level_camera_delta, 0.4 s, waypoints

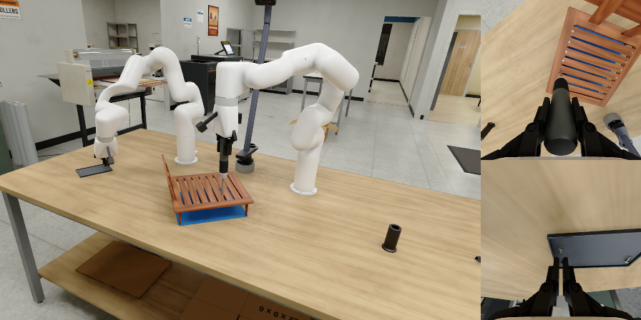R -635 601 1346, -21 93 31, -83 0 -56, 5. L -37 354 965, -1 100 -1, -58 0 82, 32. Camera 646, 2 38 92, 100 -5 0

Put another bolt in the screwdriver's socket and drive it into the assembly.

R499505500500500500503 L499504499500500500468
